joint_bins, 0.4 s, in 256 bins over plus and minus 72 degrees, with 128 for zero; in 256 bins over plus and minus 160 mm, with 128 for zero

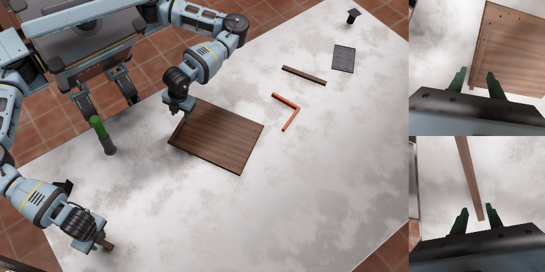R joints 121 39 -99 66 -87 81 -2, 638 -328 800, 0 0 -100, -49 87 0, 40. L joints 117 41 -86 123 87 -93 20, 422 147 850, 1 0 -100, 89 46 1, 46. Torso joints 332. Base. Camera 1039 -201 1961, -39 29 -88, 59 81 1

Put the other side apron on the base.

124 127 128 126 128 125 127 92 128 128 128 128 128 128 128 107 128 128 128 128
